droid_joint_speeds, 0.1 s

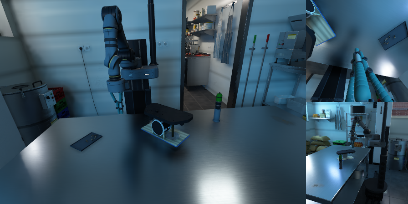R joints 11 -2 35 133 -1 16 -77, 481 -65 136, -2 1 -100, 89 -46 -3, 7. Torso joints 818. Base. Camera 1293 115 512, -93 2 -37, 4 100 -5

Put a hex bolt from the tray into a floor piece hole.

[-0.37, -0.37, -0.30, 0.15, -0.62, 0.29, -0.27, 0.97, 0.000, 0.000, 0.000, 0.00]
